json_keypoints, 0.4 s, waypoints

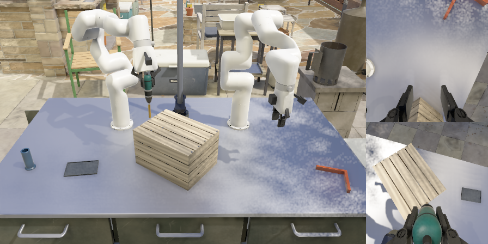R 308 -141 380, 41 12 -90, 29 -96 0, 34. L 401 431 249, 0 0 -100, 98 17 0, 50. Camera 1581 5 976, -85 1 -53, 1 100 0
{"right": {"points": [258.1, -156.2, 488.2, 299.9, -115.6, 379.9, 315.7, -166.9, 380.1]}, "left": {"points": [401.1, 430.8, 369.0, 435.9, 436.8, 249.1, 366.6, 424.6, 249.0]}}

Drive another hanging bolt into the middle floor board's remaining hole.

{"right": {"points": [256.5, -156.0, 489.4, 303.3, -131.5, 381.2, 309.1, -150.6, 381.3]}}
